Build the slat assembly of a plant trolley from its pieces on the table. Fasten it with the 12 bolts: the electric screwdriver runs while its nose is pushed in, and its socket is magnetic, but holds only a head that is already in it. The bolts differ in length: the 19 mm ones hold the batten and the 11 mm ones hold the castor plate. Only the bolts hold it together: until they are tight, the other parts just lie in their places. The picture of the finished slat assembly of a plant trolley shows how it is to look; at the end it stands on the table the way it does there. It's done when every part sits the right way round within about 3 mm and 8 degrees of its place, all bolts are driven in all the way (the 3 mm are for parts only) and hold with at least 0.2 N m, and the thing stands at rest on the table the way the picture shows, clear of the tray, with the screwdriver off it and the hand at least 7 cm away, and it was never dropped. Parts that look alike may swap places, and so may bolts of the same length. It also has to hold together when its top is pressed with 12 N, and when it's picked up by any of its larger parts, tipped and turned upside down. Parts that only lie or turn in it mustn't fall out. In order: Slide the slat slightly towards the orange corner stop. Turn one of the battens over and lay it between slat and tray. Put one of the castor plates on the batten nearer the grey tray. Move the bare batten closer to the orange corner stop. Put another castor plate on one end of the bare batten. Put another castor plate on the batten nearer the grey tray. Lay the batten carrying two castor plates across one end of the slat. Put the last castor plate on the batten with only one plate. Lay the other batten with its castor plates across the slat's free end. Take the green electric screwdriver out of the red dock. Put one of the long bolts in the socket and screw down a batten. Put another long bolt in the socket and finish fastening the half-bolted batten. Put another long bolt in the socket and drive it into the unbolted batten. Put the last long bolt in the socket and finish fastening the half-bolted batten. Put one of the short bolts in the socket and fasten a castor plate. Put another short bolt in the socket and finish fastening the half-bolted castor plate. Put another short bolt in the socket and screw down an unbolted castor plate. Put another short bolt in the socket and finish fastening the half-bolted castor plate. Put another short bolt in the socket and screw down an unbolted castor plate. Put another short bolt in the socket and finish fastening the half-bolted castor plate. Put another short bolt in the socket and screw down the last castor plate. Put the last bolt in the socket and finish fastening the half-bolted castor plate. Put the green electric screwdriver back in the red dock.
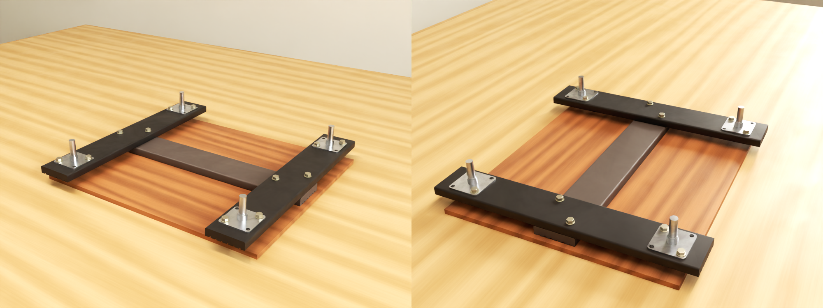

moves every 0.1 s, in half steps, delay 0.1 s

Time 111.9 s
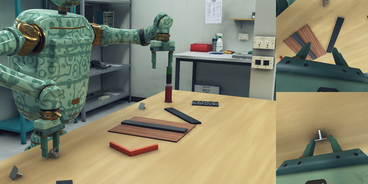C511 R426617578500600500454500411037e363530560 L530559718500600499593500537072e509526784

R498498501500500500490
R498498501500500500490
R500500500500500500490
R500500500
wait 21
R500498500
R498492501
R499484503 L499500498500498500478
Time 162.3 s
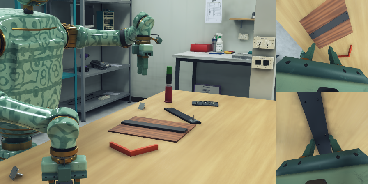C511 R455619487500600500598500519047e391552519 L506559671499600500537500407044e484525737

hold
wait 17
R498494501
R498486501
R498472501
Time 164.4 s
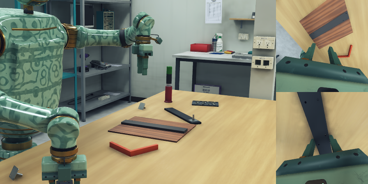C511 R455618487500600500598500519047e391552519 L506559671499600500537500407044e484525737

R498458501
R500444504500498500500
R501434509
R504436526500494500500
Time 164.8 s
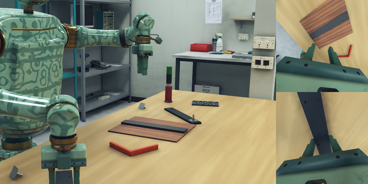C511 R455609487500600500598500520047e389549517 L506559671499600500537500407044e484525737

R508446542500490500500
R513462563500484500500
R518478581501480502500
R519490594501478502500
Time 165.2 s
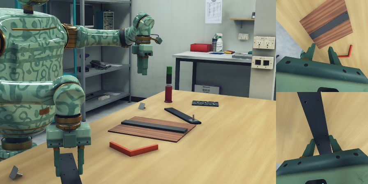C511 R457599497500600499596500528047e387546515 L506559671499600500537500407044e484525737

R522496602503476501500
R521500605503474501500
R520500608502474499500
R520500608500474500500
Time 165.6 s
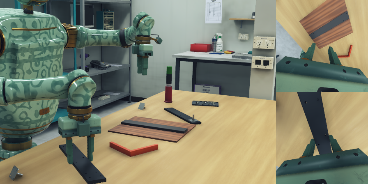C511 R462599518500600500590500544047e389547516 L506559671499600500537500407044e484525737

R519498606501474502500
R520498603503474501500
R520500603502476499500
R519500601500476500500
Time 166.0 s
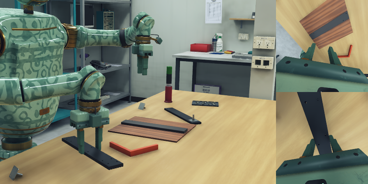C511 R466599539500600500580500560047e395549520 L506559671499600500537500407044e484525737

R520498603500476500500
R520502596502476499500
R518510588502478499500
R512520572500482500500
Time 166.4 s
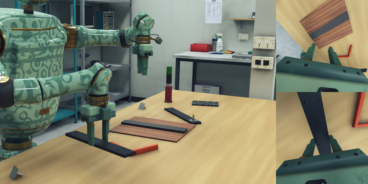C511 R470600559500600500569500573047e405551526 L506559671499600500537500407044e484525737

R511530555500486500500
R507532533
R503528517502496499500
R500516504
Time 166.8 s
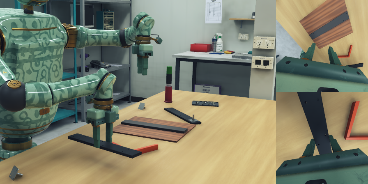C511 R472606569500600500563500578047e410555532 L506559671499600500537500407044e484525737

R498504501500500500500
R498498501
hold
hold
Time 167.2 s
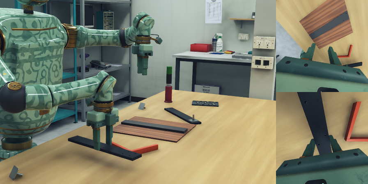C511 R472607570500600500562500578047e410557533 L506559671499600500537500407044e484525737

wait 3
R500502500
R500510500
R500520500
R500532500
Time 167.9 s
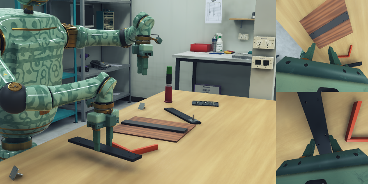C511 R472609570499600500562500578047e410557533 L506559671499600500537500407044e484525737

R502536499
R501530497
R499522498
R500512500
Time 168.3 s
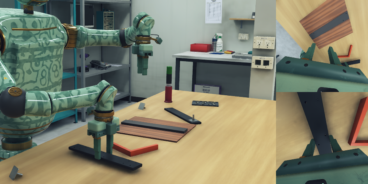C511 R473616569499600500562500578047e409561535 L506559671499600500537500407044e484525737

R500506500
hold
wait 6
R498500501
hold
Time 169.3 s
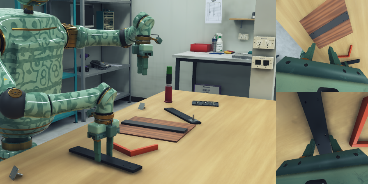C511 R473617569500600500562500578047e409562536 L506559671499600500537500407044e484525737

R498502501
R498502501
R498504501
hold
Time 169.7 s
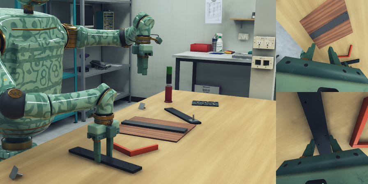C511 R473618570500600500562500578047e409562536 L506559671499600500537500407044e484525737

R499502498
R499504498
R499506498
R500498500
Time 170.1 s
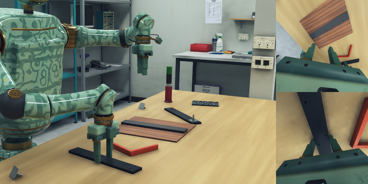C511 R473619570500600500562500578047e409563536 L506559671499600500537500407044e484525737

hold
hold
hold
hold
hold
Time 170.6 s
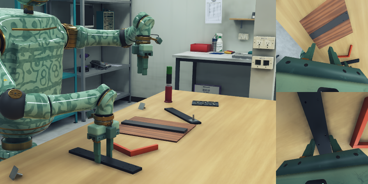C511 R473619570500600500562500578047e409563536 L506559671499600500537500407044e484525737

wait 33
R498498501500500500525
hold
R499500498
R499500498
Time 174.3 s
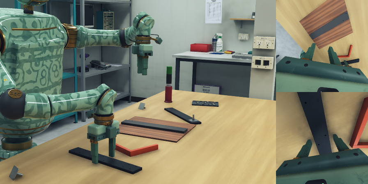C511 R473619570500600500562500578072e409562536 L506559671499600500537500407044e484525737

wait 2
R498498501
R498492501
R498484501
R500470500
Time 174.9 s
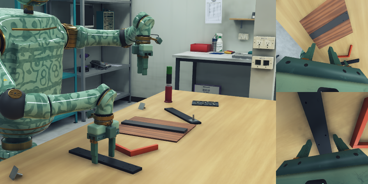C511 R473618570500600500562500578072e409562536 L506559671499600500537500407044e484525737

R496454498
R490442492500504500500
R482436486500510500500
R470444474500518500500
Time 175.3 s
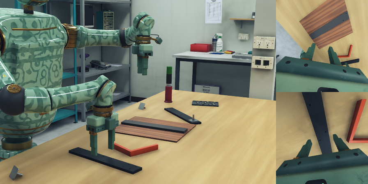C511 R472610569500600500563500578072e409558533 L506559671499600500537500407044e484525737

R453456459500528500478
R438474447501538502500
R426488438501546502500
R421498434501548502500
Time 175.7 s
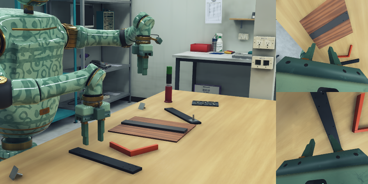C511 R463600561501600500576500564050e401551523 L506559671499600500537500407044e484525737

R420502432500548500500
R419502431498550501500
R417502432499548503500
R418500433501548502500
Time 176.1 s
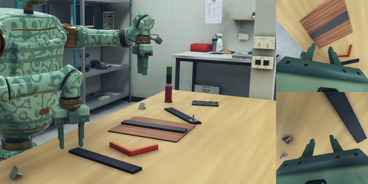C511 R447600548501600500594499535050e382547514 L506559671499600500537500407044e484525737

R421502434501548502500
R421502431500550500500
R420502430500548500500
R420500432501548502500
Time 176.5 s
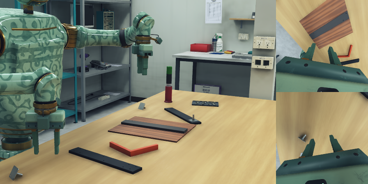C511 R430601533501600500600499500050e362540510 L506559671499600500537500407044e484525737

R420498432499548503500
R422498433498548501500
R425500436500546500500
R431506442500542500500
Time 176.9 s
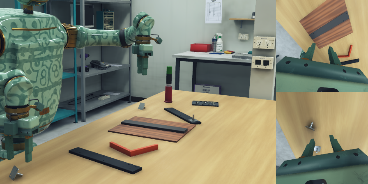C511 R414601519500600500594500466050e344530511 L506559671499600500537500407044e484525737

R441516452500534500500
R458520467500524500500
R474520481500514500500
R489514490498506501500
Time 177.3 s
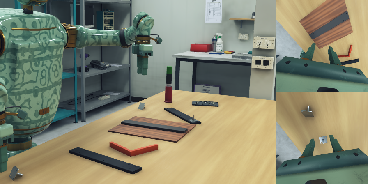C511 R402604509500600500582500443050e334522514 L506559671499600500537500407044e484525737

hold
hold
hold
hold
hold
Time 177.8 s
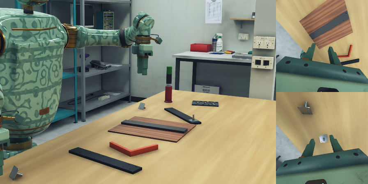C511 R401605508500600499581500441050e334522514 L506559671499600500537500407044e484525737

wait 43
R497500499500500500476
R494504494
R490512488500502500500
R486520478
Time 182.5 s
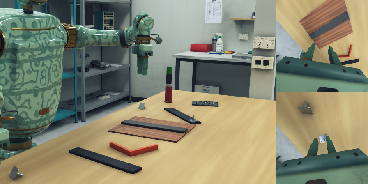C511 R400606508500600499581500441026e334522514 L506559671499600500537500407044e484525737

R484526475502504499500
R486530478
R490530485
R495528492
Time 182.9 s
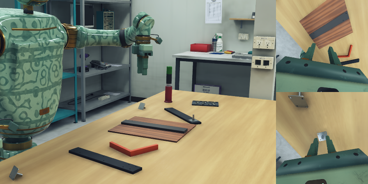C511 R397611503500600500580500439026e334522514 L506559671499600500537500407044e484525737

R498524497
R500516500
R498508501
hold
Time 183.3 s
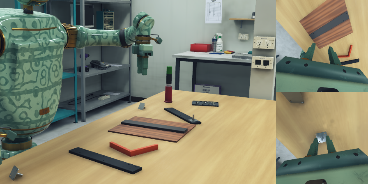C511 R397616502500600500580500439026e335524514 L506559671499600500537500407044e484525737

hold
R500498500500500500474
hold
R500500500
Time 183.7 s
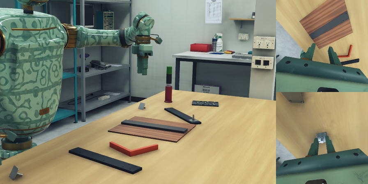C511 R397617502500600500580500439009e335524514 L506559671499600500537500407044e484525737

hold
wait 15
R500498500
R500492500
R500482500
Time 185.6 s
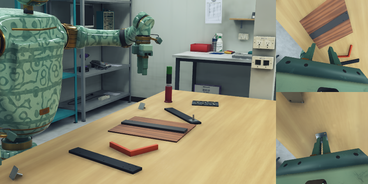C511 R397617502500600500580500439007e335524513 L506559671499600500537500407044e484525737

R498466501
R502450503
R509438506500496500500
R519434512500490500500
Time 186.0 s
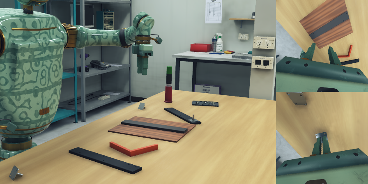C511 R397609502500600500580500440007e334522514 L506559671499600500537500407044e484525737

R535442523500482500500
R552456534500474500500
R570476543501466502500
R584492547500460500500
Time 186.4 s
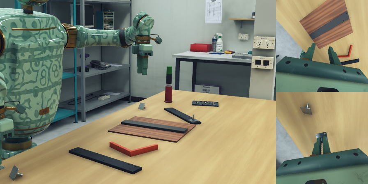C511 R405598507500600500588500452007e335522514 L506559671499600500537500407044e484525737

R590498552500456500500
R590498557500456500500
R591496558500456500500e592550492
R591498558499456498500
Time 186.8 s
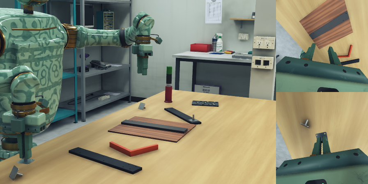C511 R424597519499600500598501482007e350534510 L506559671499600500537500407044e484525737

R591498558499456498500
R591498558500456500500
R589500555502456499500
R591500554501456497500
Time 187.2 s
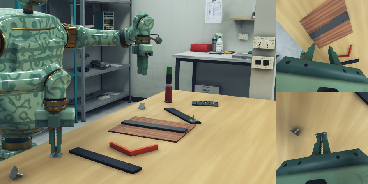C511 R443597530499600500599501514007e371542511 L506559671499600500537500407044e484525737

R588500553499456498500
R587500556499456498500
R587498556502456499500
R588496558502456499500
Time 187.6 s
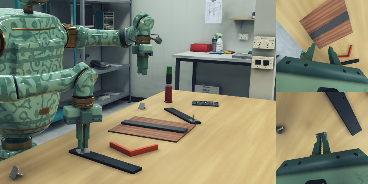C511 R462597542499600500589501545007e391547517 L506559671499600500537500407044e484525737

R585498556499458498500
R583502554499458498500
R573508544501464497500
R560512535501470497500
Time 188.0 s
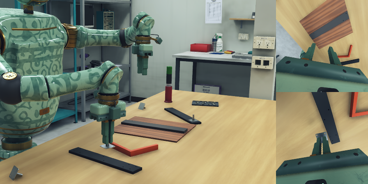C511 R480597553498600500572501570007e410549529 L506559671499600500537500407044e484525737

R540514522501480497500
R522512512499488498500
R508508505
hold
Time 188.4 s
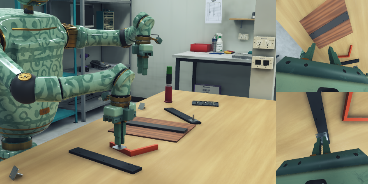C511 R487600557499600500562501579007e418550537 L506559671499600500537500407044e484525737

hold
hold
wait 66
R498502501
R498508501
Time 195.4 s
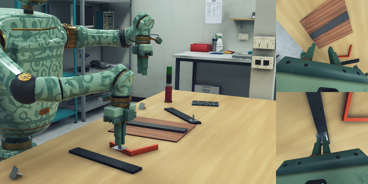C511 R487600557499600500562500579007e418551537 L506559671499600500537500407044e484525737

R499518503
R499526503
R498532504
R497532502
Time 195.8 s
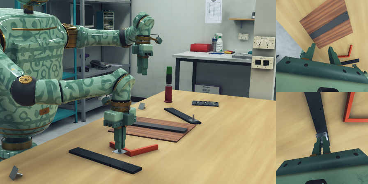C511 R487605558499600500562500579007e418553538 L506559671499600500537500407044e484525737

R495524503
R498514504
R499506503
R498502501
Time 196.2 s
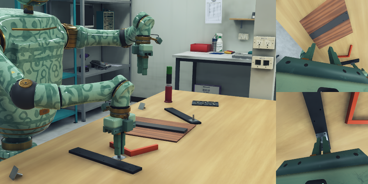C511 R487609559499600500562500579007e417555539 L506559671499600500537500407044e484525737

hold
hold
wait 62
R503500498
R509500492
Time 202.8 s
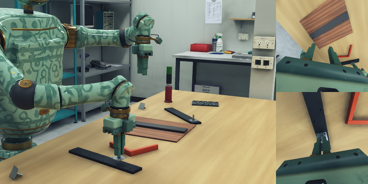C511 R487610559499600500562500579007e417556539 L506559671499600500537500407044e484525737

R519500486
R527500479
R532502475499500498500
R530504476
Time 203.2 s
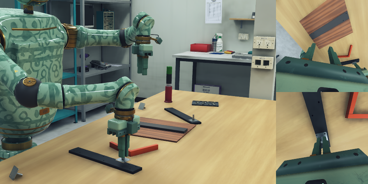C511 R490610556499600500562500579007e420554541 L506559671499600500537500407044e484525737

R523508483
R515510490
R507508496
R502506499
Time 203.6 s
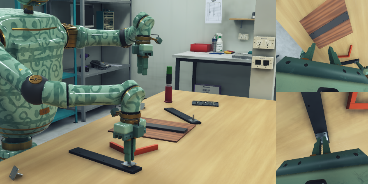C511 R496612552499600500562500579007e424553545 L506559671499600500537500407044e484525737

hold
hold
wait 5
R497500499
R497502499
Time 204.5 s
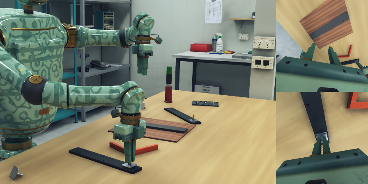C511 R496613552500600500562500579007e424553546 L506559671499600500537500407044e484525737

hold
R501502502
R499504503
hold
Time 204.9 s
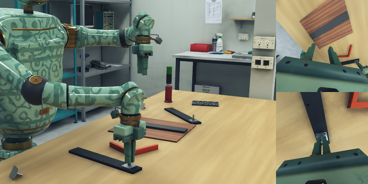C511 R496613552500600500562500579007e424554546 L506559671499600500537500407044e484525737

R497502499
R499502498
hold
R498502501
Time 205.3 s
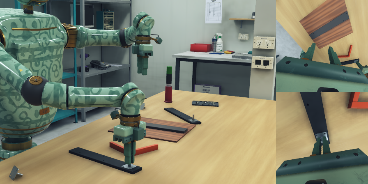C511 R496614552500600500562500579007e424554546 L506559671499600500537500407044e484525737

R498502501
R498504501
R498506501
R500498500
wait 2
R497500499
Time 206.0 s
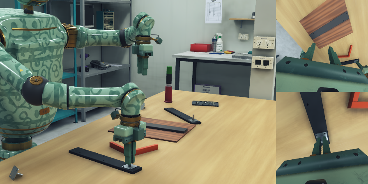C511 R496614552500600500562500579007e424554546 L506559671499600500537500407044e484525737

hold
hold
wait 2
R498500501500500500537
hold
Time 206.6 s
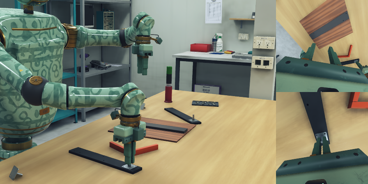C511 R496614552500600500562500579007e424554546 L506559671499600500537500407044e484525737

hold
hold
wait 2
R500496500
R498490501
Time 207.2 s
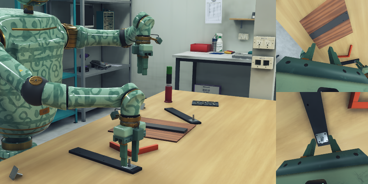C511 R495614552500600500562500579044e424554546 L506559671499600500537500407044e484525737

R497482502
R492474505
R485470510
R479472516
